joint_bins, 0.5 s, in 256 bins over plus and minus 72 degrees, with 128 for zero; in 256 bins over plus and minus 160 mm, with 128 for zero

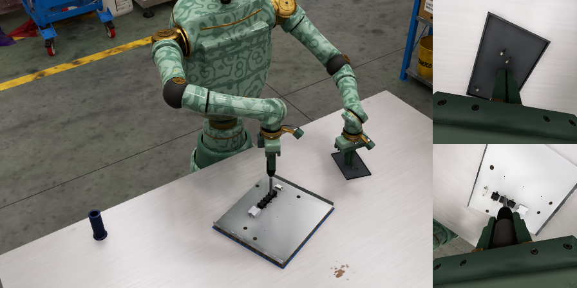R joints 101 26 -102 82 -114 95 -32, 544 -132 202, 0 1 -100, 86 -51 0, 29. L joints 52 28 -54 73 -164 105 172, 533 229 15, 1 0 -100, -14 -99 0, 2. Torso joints 328. Base. Camera 1606 -897 1380, -68 36 -64, 51 86 -5

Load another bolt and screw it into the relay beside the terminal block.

126 126 131 127 129 126 130 1 130 131 127 133 130 132 124 0 128 128 128 128
